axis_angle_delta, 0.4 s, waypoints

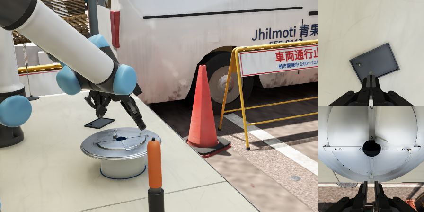R 501 -3 153, 43 -1 -90, 1 100 -1, 15. L 446 436 62, -5 0 -100, 95 31 -5, 2. Camera 213 -1107 557, 29 91 -30, 95 -32 -4

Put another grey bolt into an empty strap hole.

right position: -0.4 0.8 1.1; rotation: 0.56 -0.83 0.01 2.1
left position: 1.8 -8.2 4.2; rotation: 0.14 0.42 0.90 29.0; gripper: 0.0
